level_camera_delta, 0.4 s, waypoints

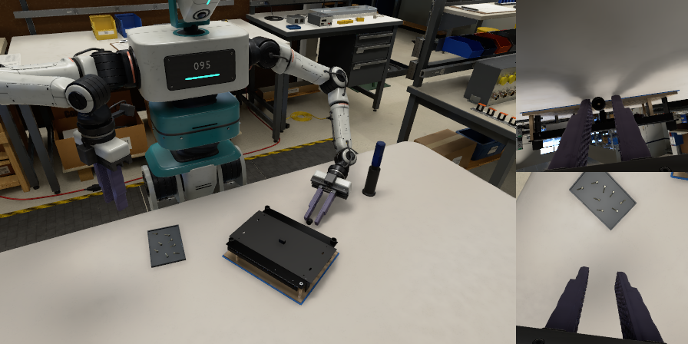R -317 522 635, -1 100 0, 80 0 -60, 34. L 193 765 856, -50 42 -76, 83 -1 -56, 26. Base. Camera 782, 1 57 82, 100 -2 0

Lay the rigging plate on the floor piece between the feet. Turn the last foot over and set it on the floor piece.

R500500500500500500500 L499501500500500501474 B500500500
